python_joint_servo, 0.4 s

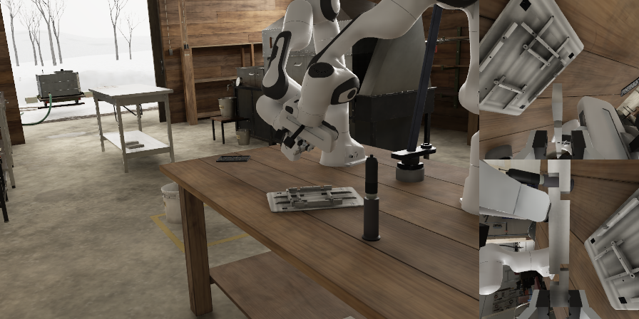R joints -39 8 64 148 88 55 114, 405 -48 192, -14 90 -41, 18 -38 -91, 16. L joints 21 7 16 133 48 36 18, 471 4 204, -11 -50 -86, 38 -82 43, 22. Camera 1281 1202 523, -42 -87 -24, -89 45 -6
right.servo_j([-0.685, 0.147, 1.123, 2.586, 1.540, 0.952, 1.993])
right.gripper.move(0.016)
left.servo_j([0.367, 0.128, 0.272, 2.330, 0.841, 0.628, 0.313])
left.gripper.move(0.022)

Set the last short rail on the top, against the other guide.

right.gripper.move(0.000)
left.servo_j([0.374, 0.154, 0.279, 2.328, 0.860, 0.597, 0.305])
